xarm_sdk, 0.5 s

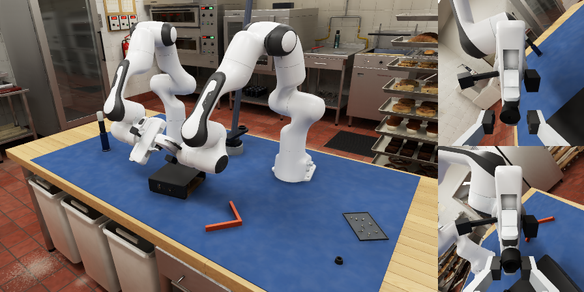R 502 -1 223, 1 100 -3, 71 -3 -71, 21. L 502 24 224, 0 -100 0, -71 0 -71, 38. Camera 1257 891 717, -72 -57 -40, -61 79 -3
right.set_servo_cartesian([501.6, -1.2, 223.1, -92.3, -44.9, 1.1])
right.set_gripper_position(228)
left.set_servo_cartesian([501.6, 24.1, 224.1, -90.1, -45.0, -179.7])
left.set_gripper_position(403)

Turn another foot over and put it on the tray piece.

right.set_servo_cartesian([501.6, -1.2, 223.2, -92.3, -44.9, 1.2])
right.set_gripper_position(179)
left.set_servo_cartesian([499.9, 114.4, 216.5, -96.0, -44.8, -175.8])
